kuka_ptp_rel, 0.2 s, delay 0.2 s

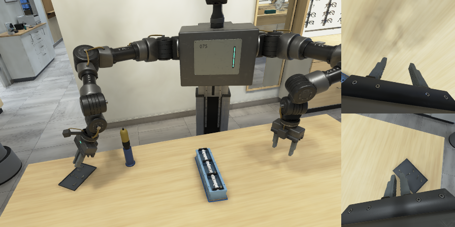R joints 100 55 -127 91 -67 -28 -9, 544 -584 130, 24 -50 -83, -72 -66 19, 11. L joints 93 41 -113 128 -72 -10 127, 400 270 114, 0 0 -100, 73 69 0, 60. Torso joints 743. Base. Camera 1174 -75 744, -85 -13 -51, -12 99 -7

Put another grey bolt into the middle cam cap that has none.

R: PTP_REL {A1 -4.63, A2 2.72, A3 -1.82, A4 2.49, A5 8.34, A6 -10.14, A7 1.25}
L: PTP_REL {A1 -0.09, A2 0.01, A3 -0.02, A4 -0.10, A5 0.04, A6 -0.06, A7 -0.11}
